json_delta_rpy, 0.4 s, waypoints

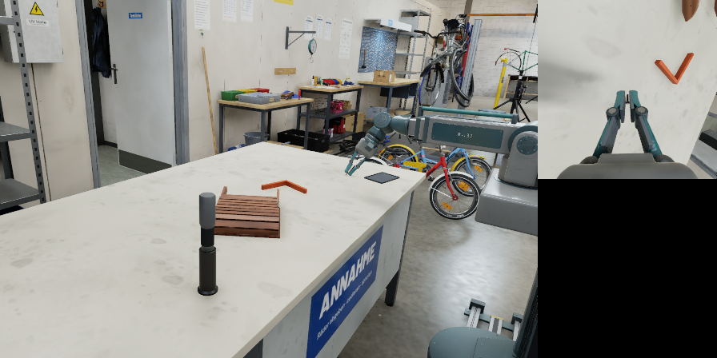R 625 9 101, 41 34 -85, 82 28 50, 6. Base. Camera 84 1434 540, 51 -80 -31, -83 -55 4

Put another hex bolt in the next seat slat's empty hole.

{"arm": {"position": {"x": 12.9, "y": 125.3, "z": -0.5}, "rotation": {"roll": -16.2, "pitch": -4.3, "yaw": 28.5}, "grip": 0.04}}
